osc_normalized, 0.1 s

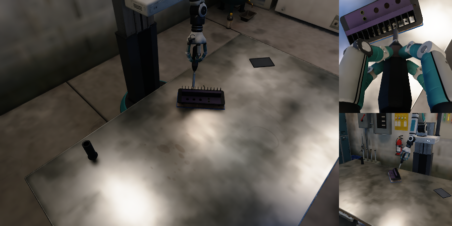R 491 -71 211, 25 -30 -92, -76 52 -38, 27, tips 0 -20 144, 19 -4 144, 11 18 145, -14 18 145, -22 -7 145. Base. Camera 1103 -917 973, -45 47 -76, 73 69 -1

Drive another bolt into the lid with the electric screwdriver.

[0.009, -0.011, -0.014, 0.000, 0.000, 0.000, 0.85, 0.000, 0.000, 0.000, 0.000, 0.000, 0.000, 0.000, 0.000, 0.000, 0.000, 0.000, 0.000, 0.000, 0.000, 0.000, 0.000, 0.000, 0.000]
